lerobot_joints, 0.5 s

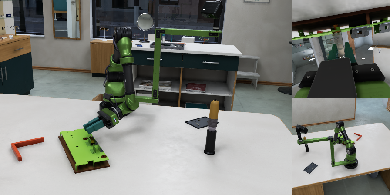R joints -20 38 6 129 -124 83 -39, 413 -24 76, 60 -72 -34, 77 64 0, 22. Camera 1586 345 612, -95 -10 -31, -12 99 4
{"j1.pos": -20.2, "j2.pos": 37.7, "j3.pos": 5.6, "j4.pos": 128.6, "j5.pos": -124.4, "j6.pos": 83.3, "j7.pos": -39.2, "grip.pos": 24}

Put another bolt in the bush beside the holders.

{"j1.pos": -20.5, "j2.pos": 36.1, "j3.pos": 5.8, "j4.pos": 128.9, "j5.pos": -123.4, "j6.pos": 83.2, "j7.pos": -40.6, "grip.pos": 29}
